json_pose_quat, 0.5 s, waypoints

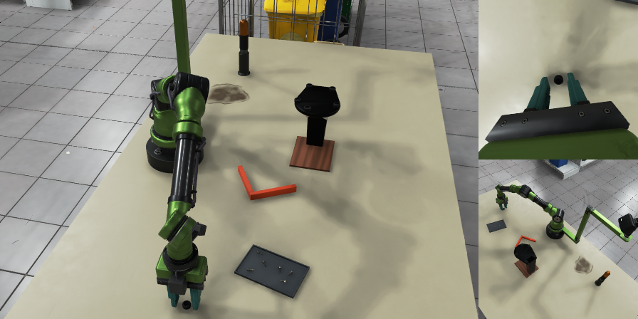R 200 -507 21, 0 0 -100, 100 6 0, 36. Camera 465 -1109 898, -19 77 -61, 97 23 -1
{"arm": {"position": [0.200, -0.507, 0.021], "rotation": [0.001, -0.684, -0.729, 0.000], "gripper": 0.036}}

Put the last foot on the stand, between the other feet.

{"arm": {"position": [0.200, -0.507, 0.013], "gripper": 0.033}}
